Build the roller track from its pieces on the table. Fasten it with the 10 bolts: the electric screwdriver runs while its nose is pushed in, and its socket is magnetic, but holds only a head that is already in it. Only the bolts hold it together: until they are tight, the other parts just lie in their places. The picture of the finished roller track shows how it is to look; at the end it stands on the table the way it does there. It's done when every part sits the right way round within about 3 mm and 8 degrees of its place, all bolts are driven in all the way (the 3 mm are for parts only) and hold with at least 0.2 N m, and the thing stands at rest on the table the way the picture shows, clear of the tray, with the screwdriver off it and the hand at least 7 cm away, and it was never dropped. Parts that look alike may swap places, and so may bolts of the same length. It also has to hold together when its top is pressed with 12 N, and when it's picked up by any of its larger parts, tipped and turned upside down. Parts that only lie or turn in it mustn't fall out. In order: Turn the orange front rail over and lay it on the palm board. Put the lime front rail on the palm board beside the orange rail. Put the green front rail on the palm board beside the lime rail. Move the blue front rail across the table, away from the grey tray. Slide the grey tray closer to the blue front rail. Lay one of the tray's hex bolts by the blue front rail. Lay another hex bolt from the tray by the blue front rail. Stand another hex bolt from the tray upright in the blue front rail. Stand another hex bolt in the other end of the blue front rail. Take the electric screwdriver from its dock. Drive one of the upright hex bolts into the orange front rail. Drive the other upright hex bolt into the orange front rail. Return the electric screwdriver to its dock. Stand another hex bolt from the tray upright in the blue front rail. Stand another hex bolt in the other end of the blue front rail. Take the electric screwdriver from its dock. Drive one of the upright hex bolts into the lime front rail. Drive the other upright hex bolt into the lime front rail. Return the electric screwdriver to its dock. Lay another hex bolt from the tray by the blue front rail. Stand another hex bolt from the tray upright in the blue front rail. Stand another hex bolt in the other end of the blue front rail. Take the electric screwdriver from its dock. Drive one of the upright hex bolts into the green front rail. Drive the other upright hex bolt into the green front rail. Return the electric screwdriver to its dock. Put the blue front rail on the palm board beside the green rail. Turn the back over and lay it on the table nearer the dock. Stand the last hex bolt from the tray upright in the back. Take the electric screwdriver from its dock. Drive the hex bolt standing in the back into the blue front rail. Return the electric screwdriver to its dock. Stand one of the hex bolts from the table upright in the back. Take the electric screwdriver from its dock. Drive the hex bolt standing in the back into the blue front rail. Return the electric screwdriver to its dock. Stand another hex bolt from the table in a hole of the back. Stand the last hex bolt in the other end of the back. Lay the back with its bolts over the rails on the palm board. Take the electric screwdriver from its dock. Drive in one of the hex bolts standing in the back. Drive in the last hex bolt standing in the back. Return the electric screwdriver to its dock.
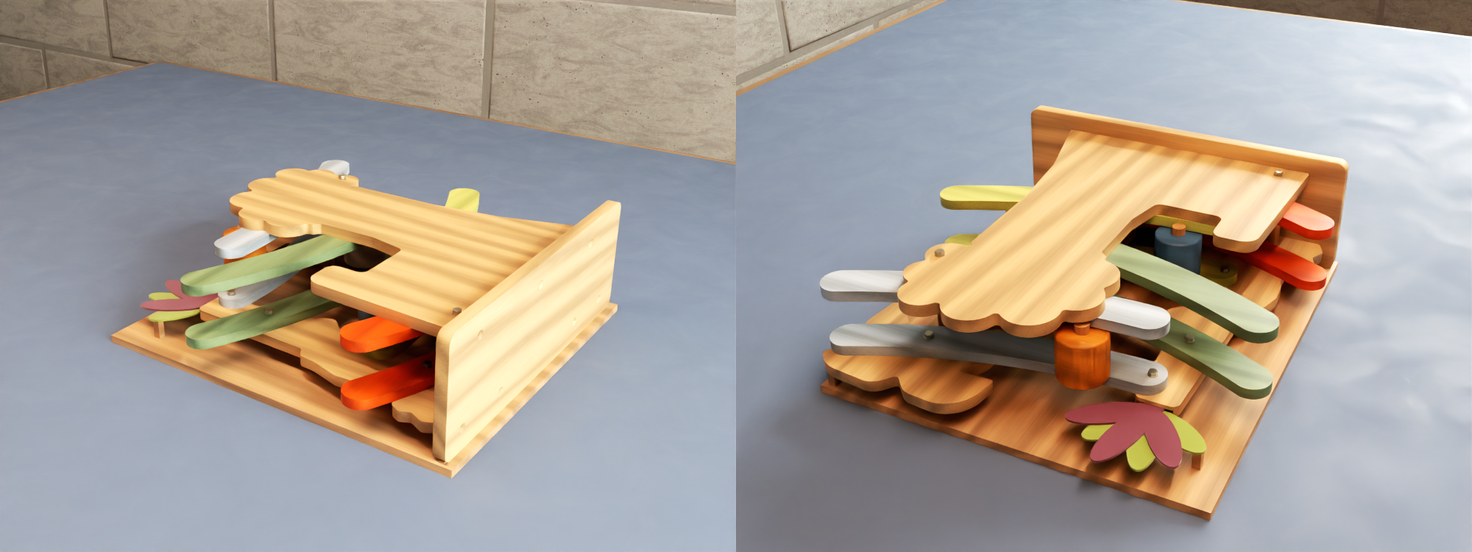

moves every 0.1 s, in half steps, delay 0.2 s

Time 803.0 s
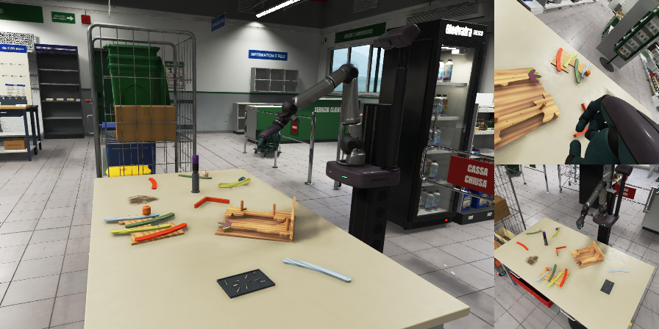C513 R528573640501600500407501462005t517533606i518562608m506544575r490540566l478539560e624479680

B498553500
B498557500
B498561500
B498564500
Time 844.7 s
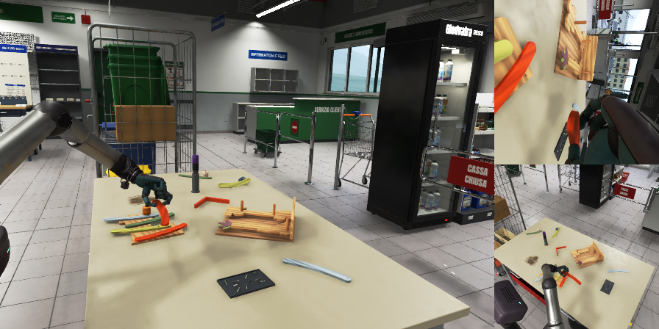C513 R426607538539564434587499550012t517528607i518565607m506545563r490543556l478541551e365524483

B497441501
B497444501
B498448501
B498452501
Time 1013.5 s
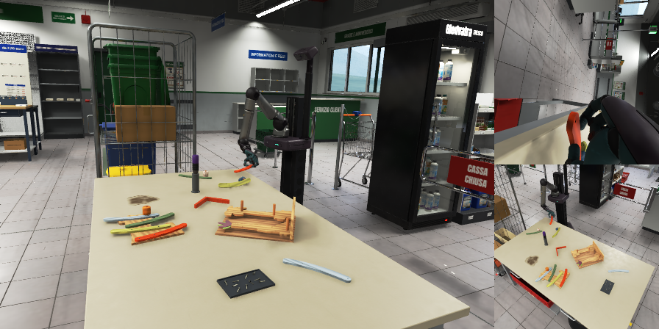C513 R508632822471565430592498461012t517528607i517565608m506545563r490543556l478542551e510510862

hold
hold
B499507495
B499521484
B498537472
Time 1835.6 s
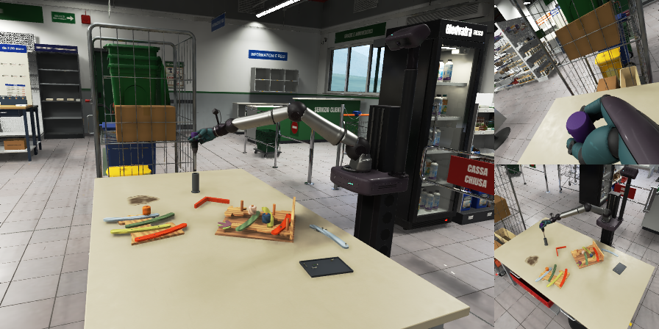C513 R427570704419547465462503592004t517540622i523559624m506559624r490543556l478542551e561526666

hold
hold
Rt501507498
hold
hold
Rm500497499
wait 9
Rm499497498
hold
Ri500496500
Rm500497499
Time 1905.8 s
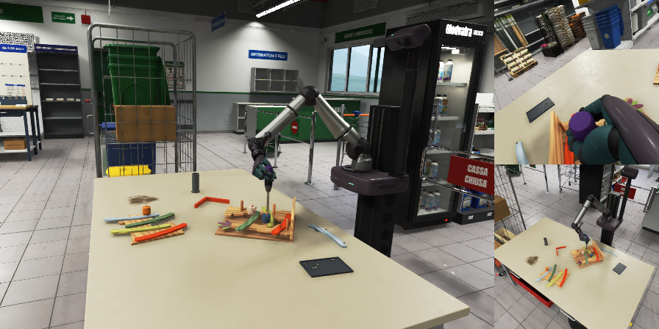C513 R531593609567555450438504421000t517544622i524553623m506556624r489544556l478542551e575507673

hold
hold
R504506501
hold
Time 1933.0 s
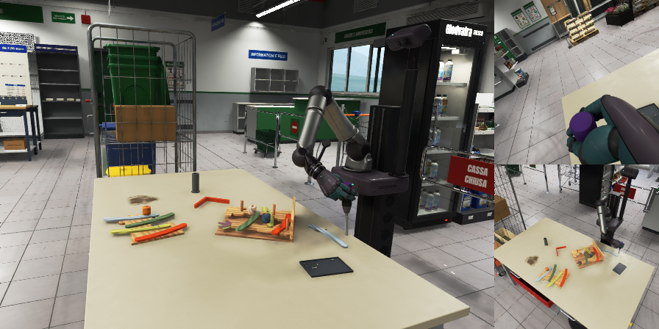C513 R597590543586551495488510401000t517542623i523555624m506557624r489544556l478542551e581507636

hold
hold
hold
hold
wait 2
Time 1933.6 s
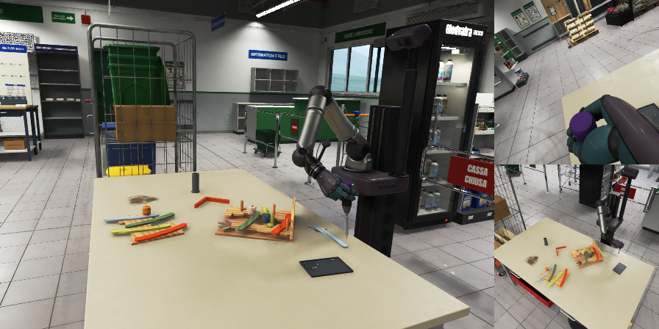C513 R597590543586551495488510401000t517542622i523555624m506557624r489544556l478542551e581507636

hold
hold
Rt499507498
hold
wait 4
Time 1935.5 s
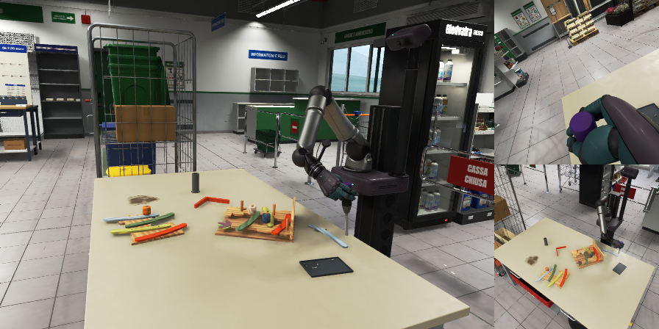C513 R597590543586551495488510401000t517542623i524555624m506557624r489544556l478542551e581507636

R495488504
R486476507499502502500m499496498
R475462512499506502500
R458446520501508503500
R439436531501510503500
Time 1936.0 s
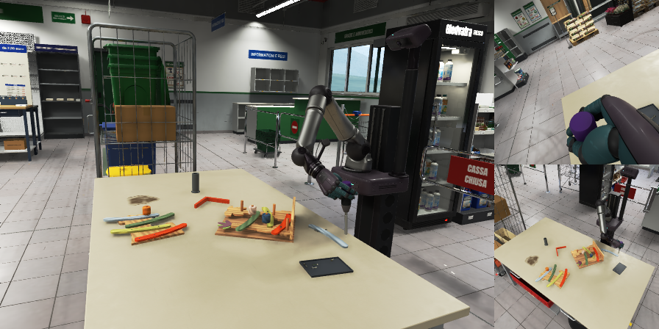C513 R596588543586551495488510401000t517542623i524555624m506557624r489544556l478542551e581506637

R420432541499512504500m500497498
R409434548499512504500
R402440551499514504500
R402452551499512504500
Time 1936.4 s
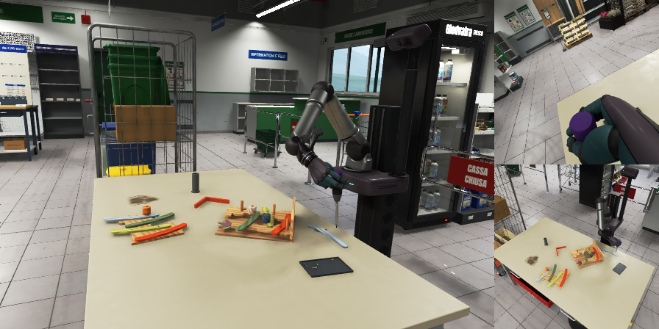C513 R584577548584553489481510402000t517542623i524555624m506557624r489544556l478542551e585500644

R398464553499512504500
R394476555499512504500e486506517
R390488555499512504500
R389502552499512504500
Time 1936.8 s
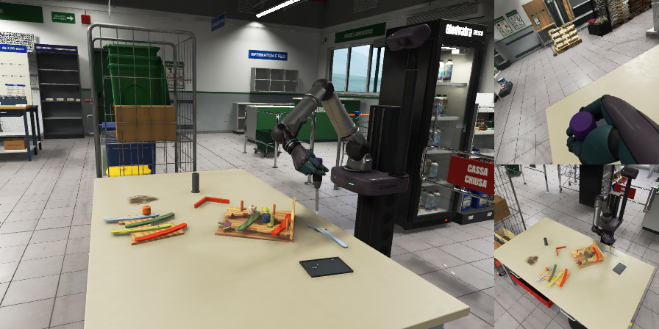C513 R567570556581555482473509404000t517542623i524555624m506557624r489544556l478542551e584500649

R393516549498510506500
R397530547497510505500
R408542542497508505500
R422552535497508505500
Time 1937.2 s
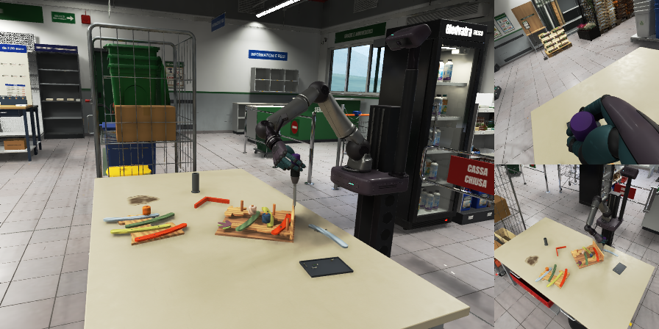C513 R548571565579557477466508406000t517542623i524555624m506557624r489544556l478542551e578504652

R440554525
R461552520498504503500
R477546513
R490538508
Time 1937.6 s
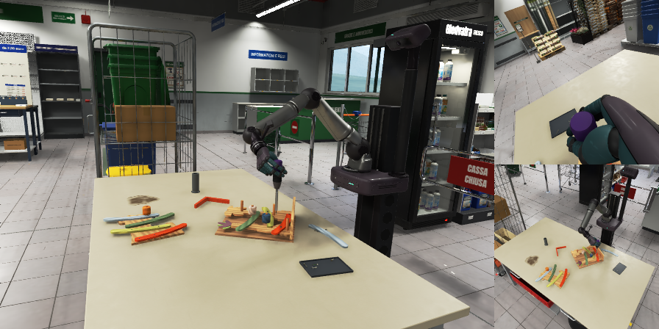C513 R535580570576558472462505408000t517542623i524555624m506557624r489544556l478542551e571512653

R498528503
R501520503
hold
R502504501
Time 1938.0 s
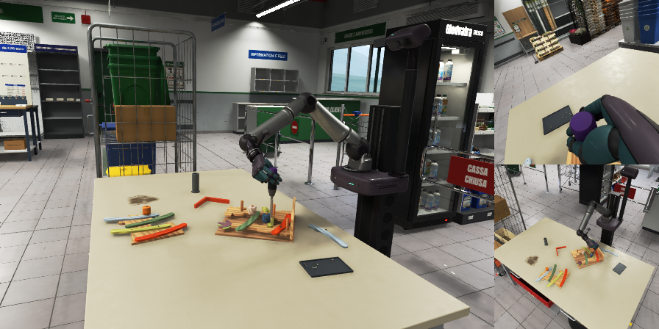C513 R532587571576559472462505408000t517542623i524555624m506557624r489544556l478542551e568515653

hold
R502498501
hold
hold
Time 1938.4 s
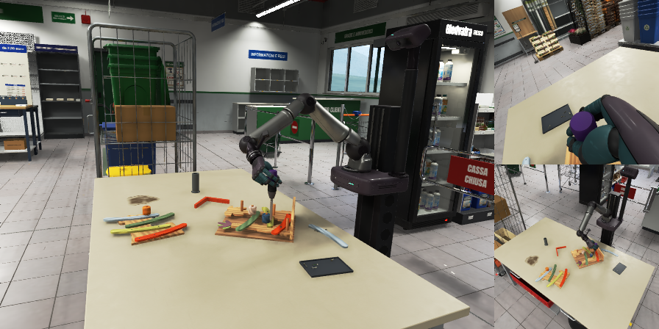C513 R532588571576559472462505408000t517542623i524555624m506557624r489544556l478542551e568516653

Rt500508497
hold
hold
hold
Rt499507497
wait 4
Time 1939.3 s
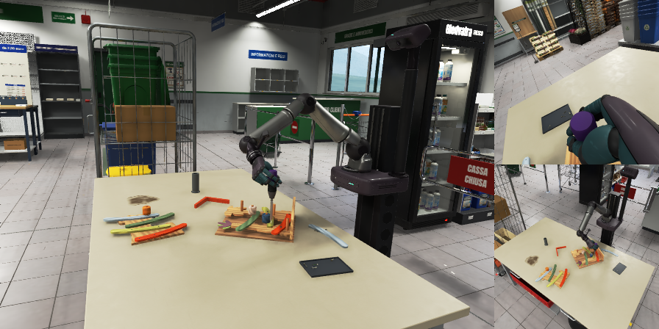C513 R532588571576559472462505408000t517543622i524555624m506557624r489544556l478542551e568516653

hold
hold
R499498504499500502500i499498500
R499502509498500503500
R498504513495502504500
R498506511
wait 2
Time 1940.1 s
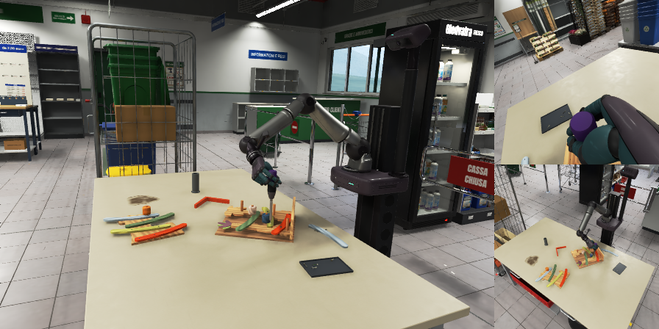C513 R532589572575559470461503408000t517543622i523556625m506557624r489544556l478542551e568516654

R502498501i500497499
hold
hold
hold
hold
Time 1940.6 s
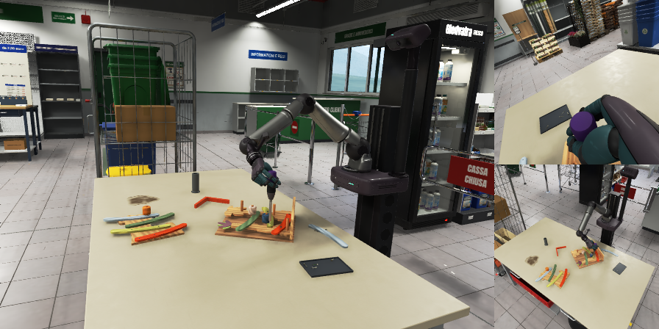C513 R532589573575559470461502408000t517543622i524555625m506557624r489544556l478542551e567516654

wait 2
R502498504
R502502504
R502506504
R501508503
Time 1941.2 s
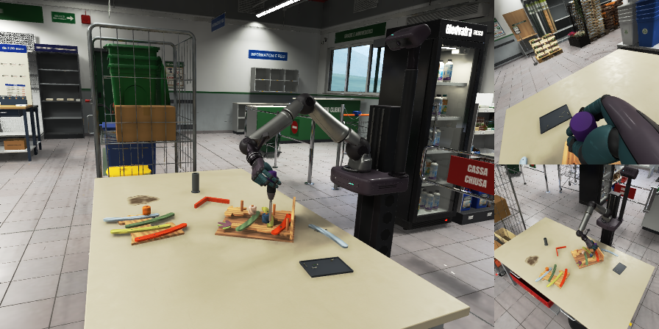C513 R532590573575559470461502408000t517543622i524555625m506557624r489544556l478542551e567516654

R501506503i499497499
hold
hold
hold
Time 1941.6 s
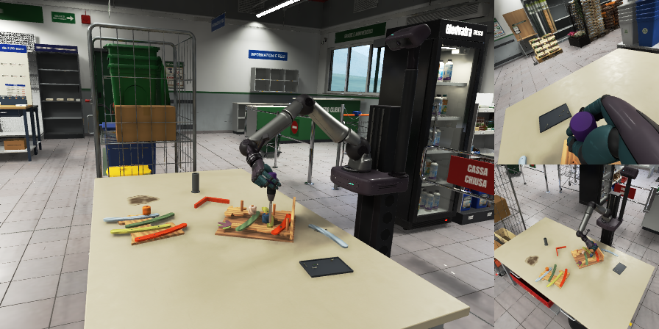C513 R532591573575559470461502408000t517543622i524555624m506557624r489544556l478542551e567517654

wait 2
R502498501t499513495i499494498m499493497r501499500
R502502501t500518493i498492497m499491496
R502506501t500518492i498492497
R502510501
R501510503m500491495
R502510504
R502510504
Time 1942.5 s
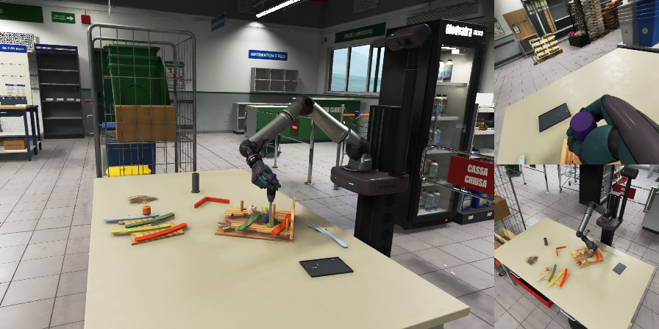C513 R532593573575559470461502408000t517544622i523554624m506556624r490544556l478542551e566517654

R503512502
R502508501
hold
hold
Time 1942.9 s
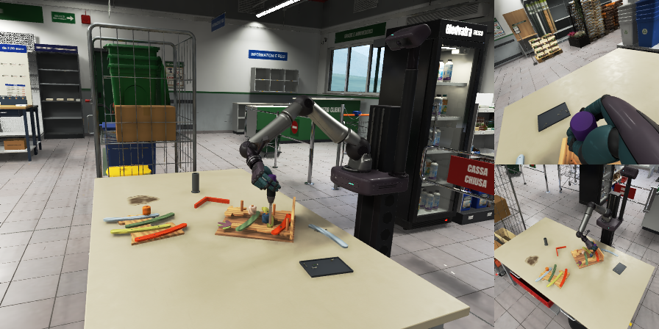C513 R532593573574560469461502408000t517544622i523554624m507556624r490544556l478542551e566518654

hold
R503506502
hold
hold
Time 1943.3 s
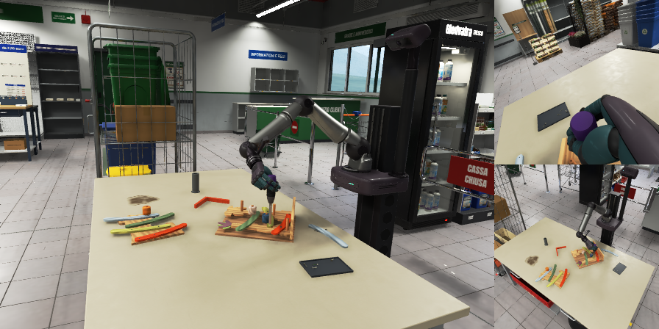C513 R532594573574560469461502408000t517544622i523554624m507556624r490544556l478542551e566518654

R503506502
hold
R503506502
hold
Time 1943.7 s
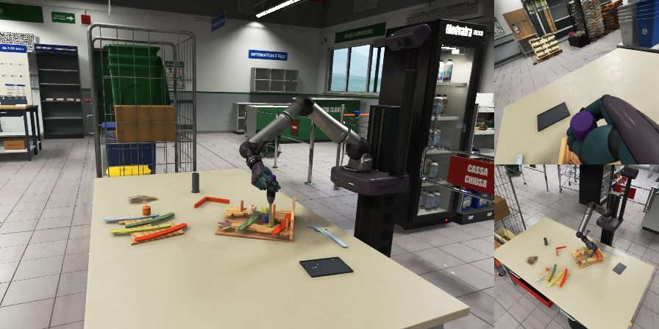C513 R532594573574560469461502408000t517544622i523554624m507556624r490544556l478542551e566518654

R503508502
hold
R503506502
Rt499517493
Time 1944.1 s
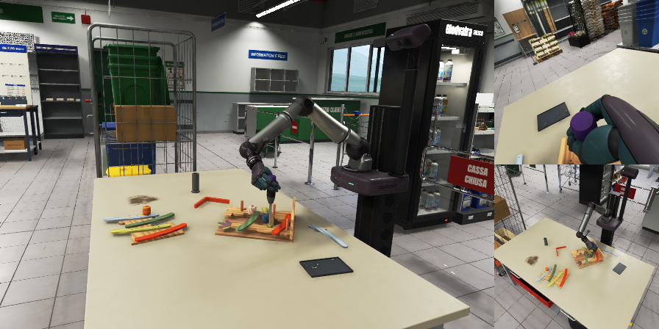C513 R532594573574560469461501408000t517544622i523554624m507556624r490544556l478542551e566518654

hold
R503506502
Rt499517492
hold
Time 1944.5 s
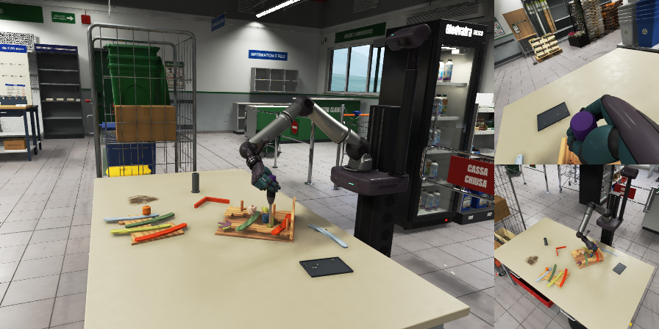C513 R532594573574560469461502408000t517544622i523554624m507556624r490544556l478542551e566518654

hold
R502506504
hold
R503508502
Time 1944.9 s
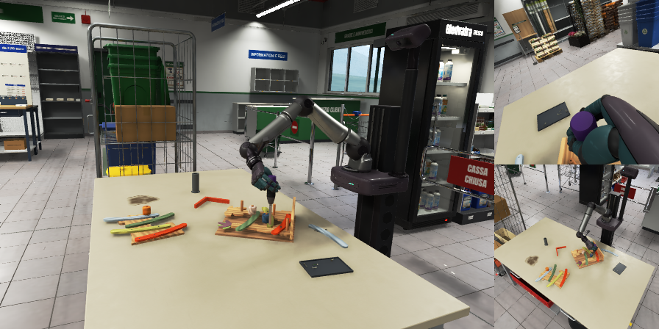C513 R532594573574560469461502408000t517544622i523554624m507556624r490544556l478542551e566518654

R503506502
hold
R503506502
hold
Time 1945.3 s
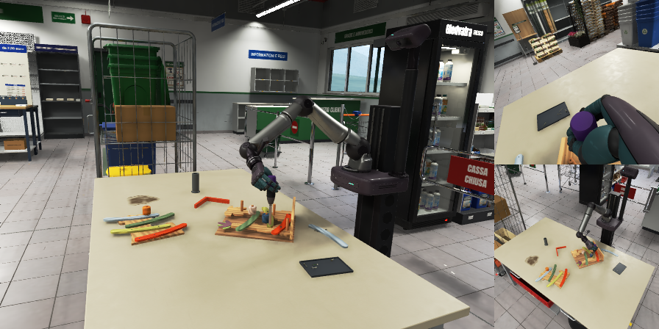C513 R532594573574560469461501408000t517544622i523554624m507556624r490544556l478542551e566518654

hold
hold
R503506502
hold
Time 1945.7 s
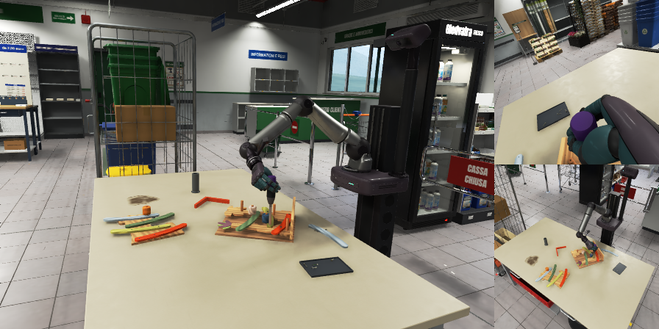C513 R532594573574560469461501408000t517544622i523554624m507556624r490544556l478542551e566518654

hold
R503506502
hold
R503508502t498516493
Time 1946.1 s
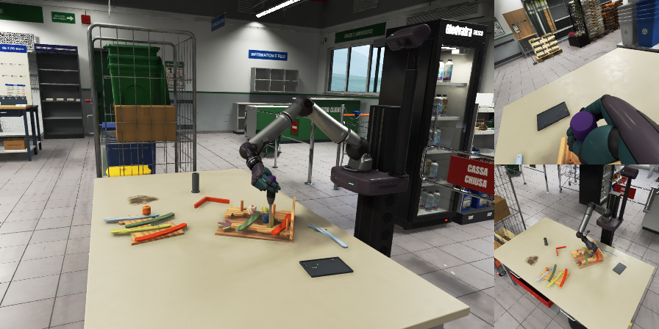C513 R532595573574560469461502408000t517544622i523554624m507556624r490544556l478542551e566518654

hold
R503506502
hold
hold
